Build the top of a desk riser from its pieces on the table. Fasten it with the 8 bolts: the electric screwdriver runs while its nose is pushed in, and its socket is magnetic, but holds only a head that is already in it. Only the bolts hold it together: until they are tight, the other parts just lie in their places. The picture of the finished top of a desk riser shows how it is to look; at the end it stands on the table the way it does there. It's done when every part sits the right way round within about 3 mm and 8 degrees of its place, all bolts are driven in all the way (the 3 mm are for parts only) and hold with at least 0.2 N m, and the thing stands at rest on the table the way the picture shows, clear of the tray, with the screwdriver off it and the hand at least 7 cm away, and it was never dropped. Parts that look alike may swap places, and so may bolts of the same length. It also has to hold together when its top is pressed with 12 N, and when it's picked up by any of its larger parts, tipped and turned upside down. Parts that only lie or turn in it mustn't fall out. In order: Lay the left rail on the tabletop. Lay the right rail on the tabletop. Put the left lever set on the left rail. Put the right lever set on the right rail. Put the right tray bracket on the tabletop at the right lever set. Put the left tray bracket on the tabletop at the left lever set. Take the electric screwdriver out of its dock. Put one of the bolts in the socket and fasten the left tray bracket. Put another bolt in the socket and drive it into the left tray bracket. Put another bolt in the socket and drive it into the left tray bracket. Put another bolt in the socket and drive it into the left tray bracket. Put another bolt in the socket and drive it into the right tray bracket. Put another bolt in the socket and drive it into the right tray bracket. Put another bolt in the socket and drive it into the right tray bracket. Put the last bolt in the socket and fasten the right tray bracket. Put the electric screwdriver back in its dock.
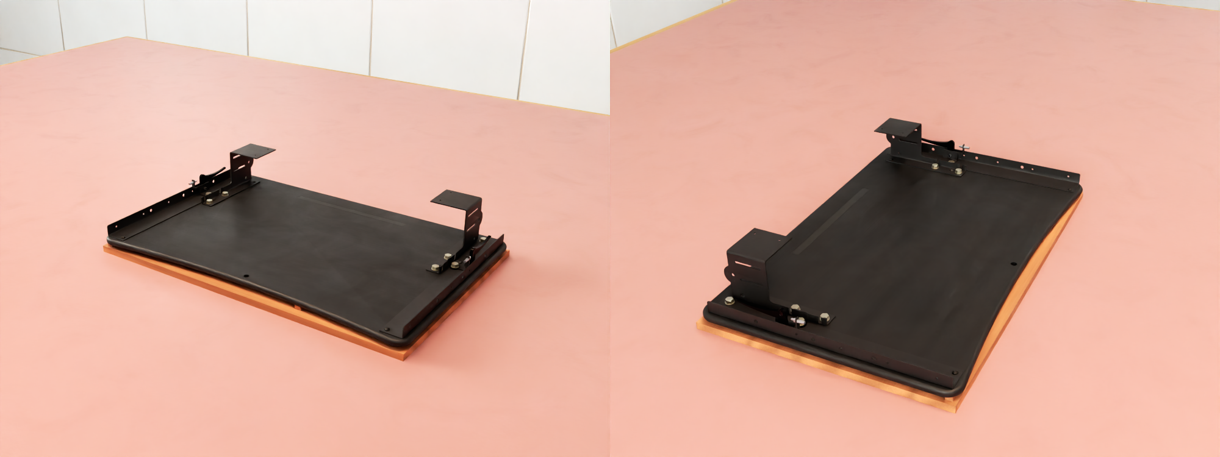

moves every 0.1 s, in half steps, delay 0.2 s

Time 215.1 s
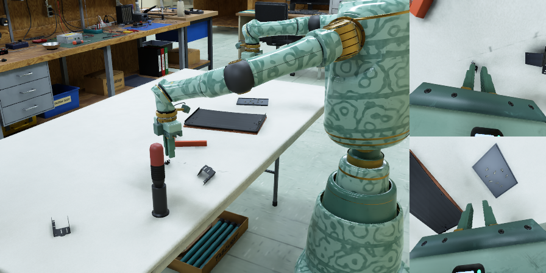C522 R557626725500600500560500580023e628566738 L476651583503600500555498416014e530572542

L500514500501500502503
hold
hold
L502498499500500500496
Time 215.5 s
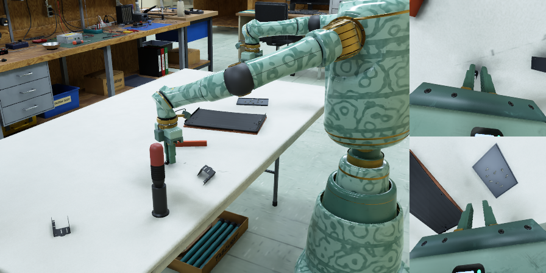C522 R557626725500600500560500580023e628566738 L476655583503600500555499417014e530574545

hold
L500500500
hold
hold
hold
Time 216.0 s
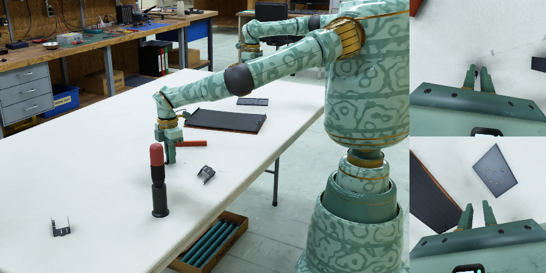C522 R557626725500600500560500580023e628566738 L476655583502600500555499417013e530574545

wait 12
L502498499500500500487
hold
hold
hold
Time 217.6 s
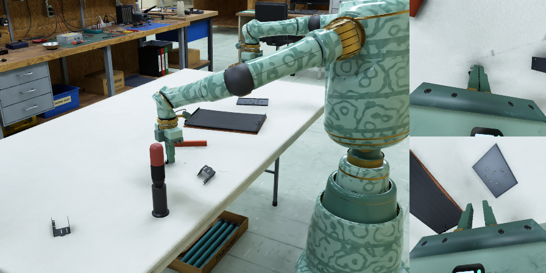C522 R557626725500600500560500580023e628566738 L476655583502600500555499417000e530574545

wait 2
L500498500
L500492500
L501482502
L501472502
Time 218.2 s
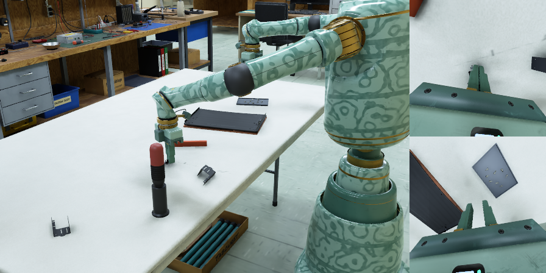C522 R557626725500600500560500580023e628566738 L476655583502600500555499417001e530574545

L502466499500502500500
L502464499
L502464499
L501474498
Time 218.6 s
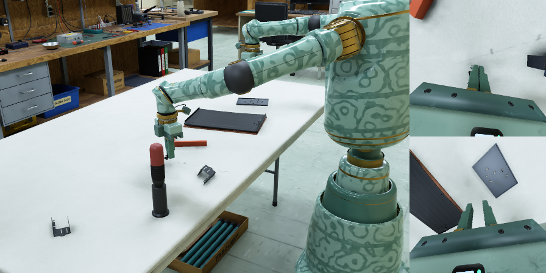C522 R557626725500600500560500580023e628566738 L476650584502600500555499416001e530572543

L501482498
hold
hold
hold
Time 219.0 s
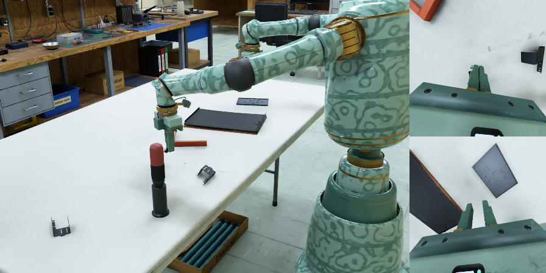C522 R557626725500600500560500580023e628566738 L476645583502600500554499416001e530569541

hold
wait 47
R502500499500502500500 L503498503
R500498494496510501500 L509496512502504501500
R496496487492522502503 L517496524507508502500
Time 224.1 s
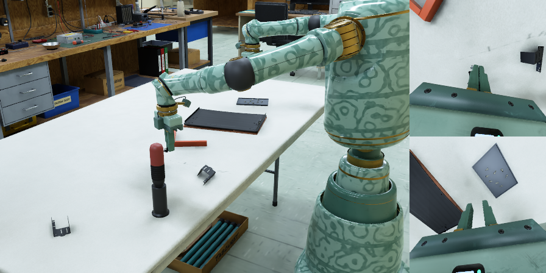C522 R557626725500600500560500580023e628566738 L476645583502600500554499416001e530569541

R494494479487538506500 L529494538511510503500
R490494472483550505493 L539492551514514506500
R489494468478556504500 L547490564517518508500
R486492464476560503493 L554488574519520509500e505496482
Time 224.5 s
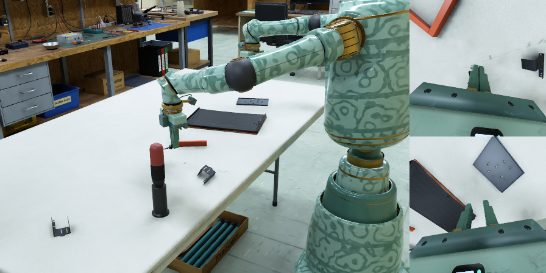C522 R555625722497600493576507565026e628566738 L481644590501600506549505413001e530569539

R487490466475562501500 L556488576521520509500
R487490468475562499500 L554486576519520509500
R489488466472560497500 L552486577520520511500
R489490466472558495500 L554488576520520513500
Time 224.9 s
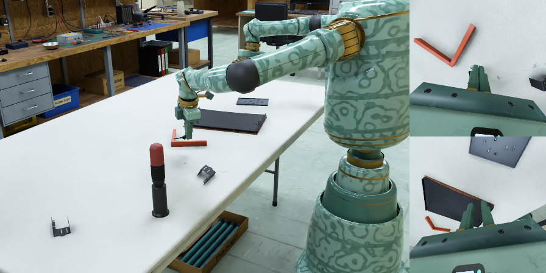C522 R552623714489597479596516523017e629567739 L492642605495598520535520409001e532569535

R487490466469560492500 L556488576520520513500
R487490466468558490497e505498503 L554486574518518514500
R487492468468556488507 L554484574518518514500
R487490466467556484500 L554482576519520516500
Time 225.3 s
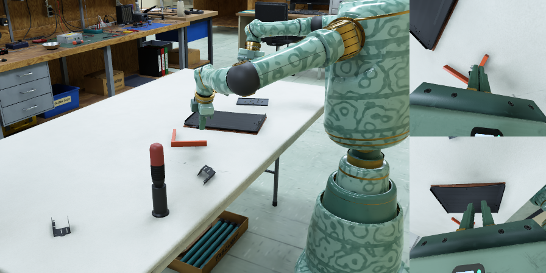C522 R549621708482593467598512482017e631567740 L502639620490594532521534408001e532571536

R487490466464554483500 L552486575519518516500
R487490466464552483500 L550488577519518516500
R489490466464552481500 L553486581517518516500e494520537
R489490468463550477500 L555486578517516518500
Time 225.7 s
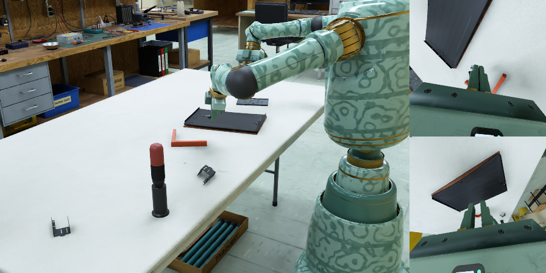C522 R546619701476585453582493443014e631568740 L513636636486588546504547412001e531575540

R489490468460548476500 L554486576517516518500
R489490466462544475500 L553486572517516518500
R486492464465540477500 L554486574516516520500
R484500463468534480500 L553486572516514520500
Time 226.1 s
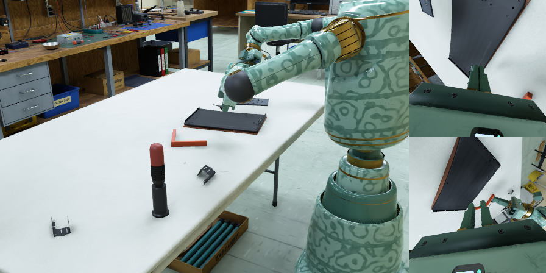C522 R542617693468574440548458423014e632570740 L526633655481578560484558420001e531580549

R484508463475524484500 L549488563515512519500
R485514467485516490500e485508490 L540490553512510515500
R486518473 L529492538509508512500
R491514482498502501500 L519496524506504507500
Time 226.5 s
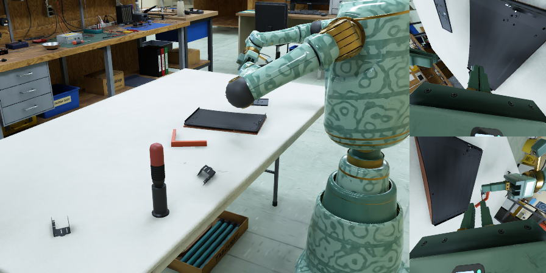C522 R539617687464566433525438426014e631572738 L535631668478569569470562428001e532588559

L511498509503502503500
hold
hold
hold
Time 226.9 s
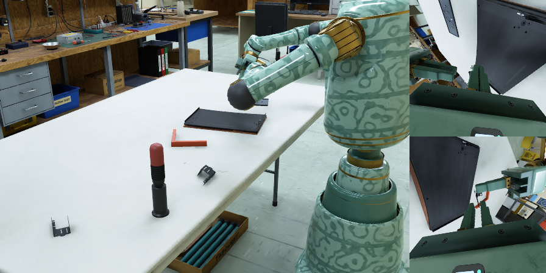C522 R537621682463564433521435427014e628574737 L540630674477564573463564432001e533591564

R500500500
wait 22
R499502496
R495506491
R492510488499500498500
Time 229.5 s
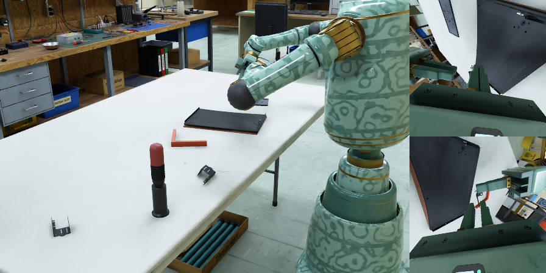C522 R537621683463564433521435427014e628574737 L540630674477564573463564432001e533591564

R489512484
R489514482
R491516482500502500500
R494514485
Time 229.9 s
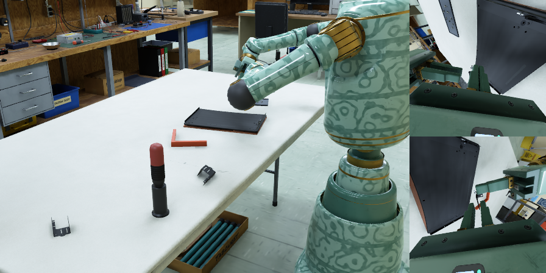C522 R535623680464564432521435427014e626575735 L540630674477564573463564432001e533591564

R495510489
R495506491
R498504492
hold
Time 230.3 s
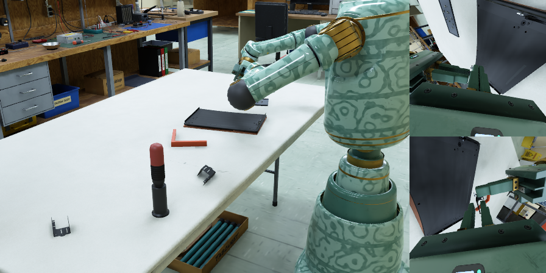C522 R533626677463564433520435427014e624577733 L540630674477564573463564432001e533591564

hold
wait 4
R500498500500500500486
hold
hold
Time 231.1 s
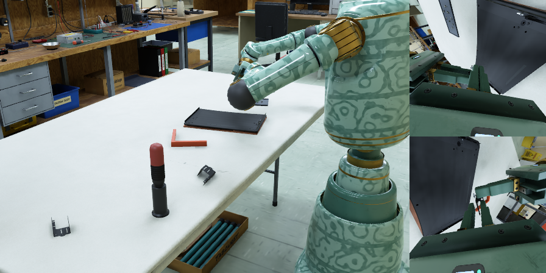C522 R533626676463564433520435427014e623577733 L540630674477564573463564432001e533591564

hold
L502500499500500500514
L502500499500500500509
hold
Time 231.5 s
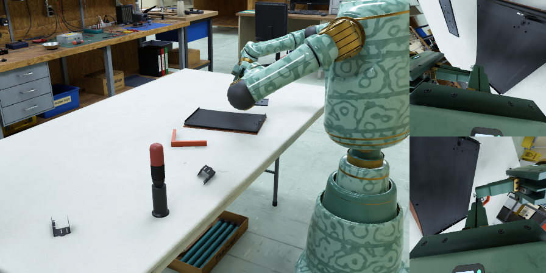C522 R533626676463564433520435427002e623577732 L540630674477564573463564432001e533591564

hold
L501496498
L504492493
L505486486
L508482477
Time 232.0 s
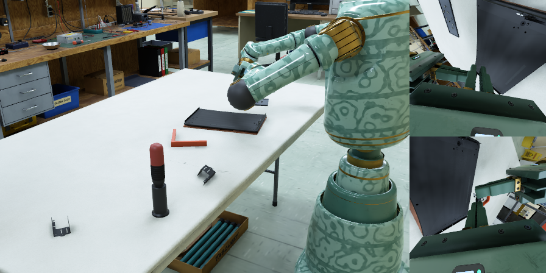C522 R533626676463564433520435427002e623577732 L540630674477564573463564432009e533591564

L509478473
L509476473
L508478475
L507484481
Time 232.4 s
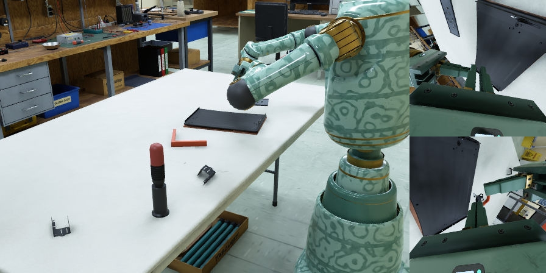C522 R533626676463564433520435427002e623577732 L541627670477564573463564432009e533589560

L506490490
hold
L502498499
hold
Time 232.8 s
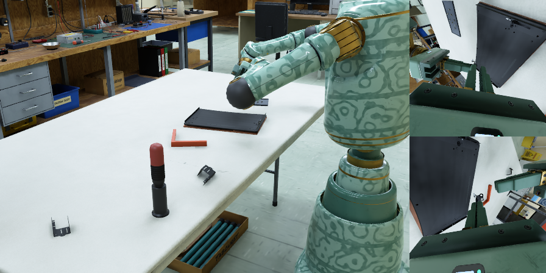C522 R533626676463564433520435427002e623577732 L542623666477564573463564432009e532588556

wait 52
R502500499502498499500 L499498498498500501500
R502502506507496502500 L501500496496500499500
R502506514514490505500 L502500491491500498500
R503512524524482506500 L502500485484500496500
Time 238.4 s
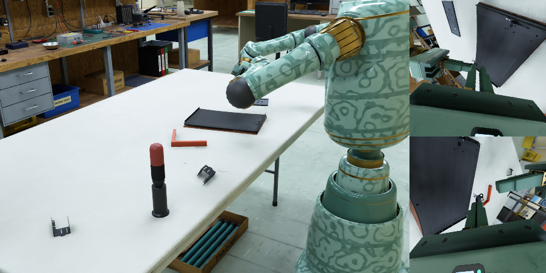C522 R533626676464565433520435427002e623577732 L543623665477565573463563432009e532587556

R502516531531476508500 L503502481479500493500
R504518536538472508500 L502504477473500493500
R505520540540468510500 L503506474469500492500
R505520542539466508500 L505506472468500490500
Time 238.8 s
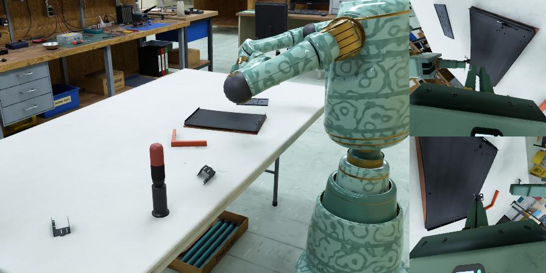C522 R533629681468573440532448421002e621575732 L543623662479572566465557426009e530584558

R507520542541464505500 L504506470466500489500
R507520540540462503500e476476490 L502504470466500489500
R505518542538460502500 L504502468466500491500
R506518544537460498500 L504502468466500491500
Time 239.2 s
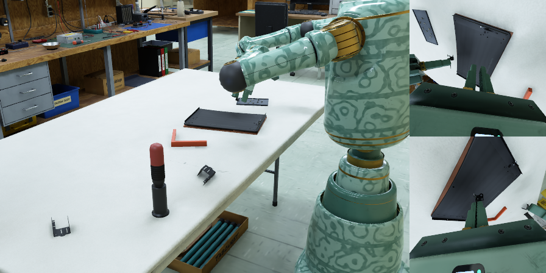C522 R535634691478588459558478421002e618571731 L544625656485588545469539413009e527577562

R505518542536460496500 L504502468466500491500
R505516542534458495500 L504500468468500490500
R505514542533458493500 L502498470468498490500
R505512540529462494500 L503498474471500491500
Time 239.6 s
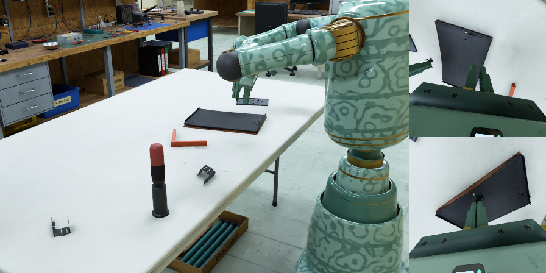C522 R536639700489597478579496439002e613568728 L544626649492597522471519406009e525570568

R506512538527466493500 L504498478475500492500
R506508528519474493500 L504500484484500494500
R502504516513484494500 L501500489489500497500
R502502508508492498500
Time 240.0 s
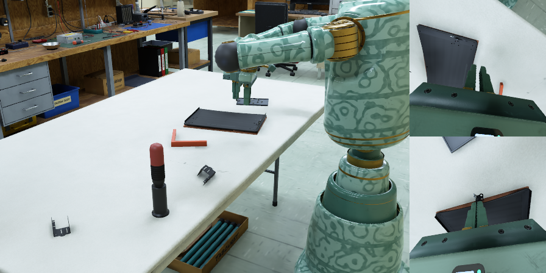C522 R537642709497600496593501463002e609567724 L545625644498600503472503404009e525564573

L501498498
hold
hold
hold
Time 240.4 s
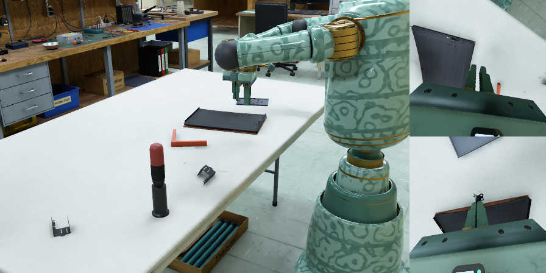C522 R537642710499600501595501468002e608567723 L545625643499600500471499404009e524563574

hold
B501501500
B503504500
B505508500
B508513500
R499498498 B512518500
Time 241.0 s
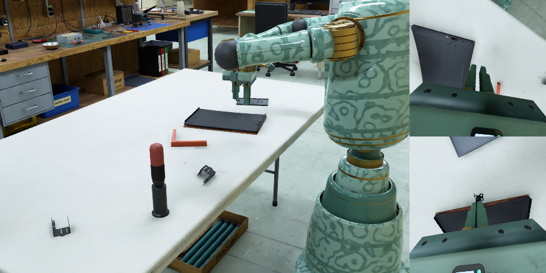C522 R537642710499600501595501468002e607567722 L544625642499600500471499404009e524563573

B515522500
B517524500
B519527500
B520530500
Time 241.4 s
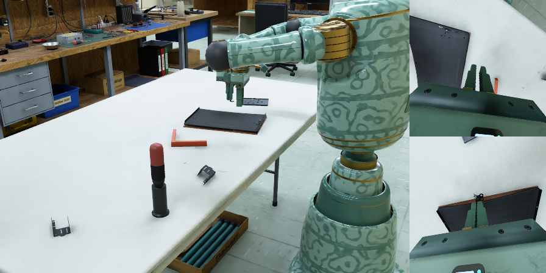C522 R529642706499600501595501468002e599567719 L536625638499600500471499404009e516563570

B522533500
B522533500
B523534500
B523534501
